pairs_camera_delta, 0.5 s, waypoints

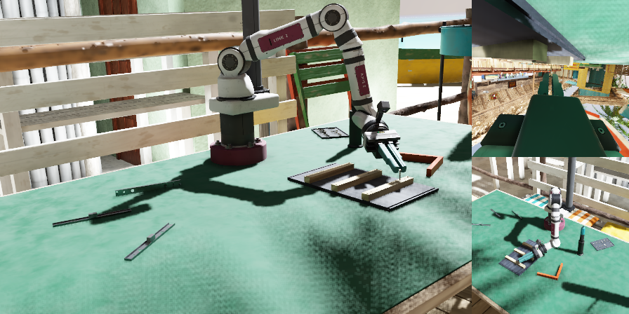R 377 23 1145, 9 54 -84, 99 -8 6, 6. Camera 396, -5 -96 -26

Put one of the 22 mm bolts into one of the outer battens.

position x=+1 y=+3 z=+0 grip=-6
